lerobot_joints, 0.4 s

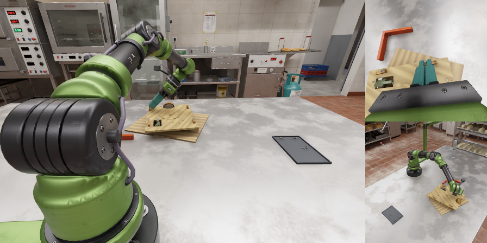R joints 4 67 -28 51 23 118 12, 541 -10 64, -9 69 -71, 99 10 -3, 6. Camera -174 -122 314, 90 -2 -43, -3 -100 -1
{"j1.pos": 4.3, "j2.pos": 66.9, "j3.pos": -28.2, "j4.pos": 50.9, "j5.pos": 23.2, "j6.pos": 118.2, "j7.pos": 12.1, "grip.pos": 7}

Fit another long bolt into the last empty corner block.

{"j1.pos": 4.3, "j2.pos": 67.2, "j3.pos": -28.2, "j4.pos": 50.7, "j5.pos": 23.4, "j6.pos": 118.0, "j7.pos": 12.1, "grip.pos": 6}
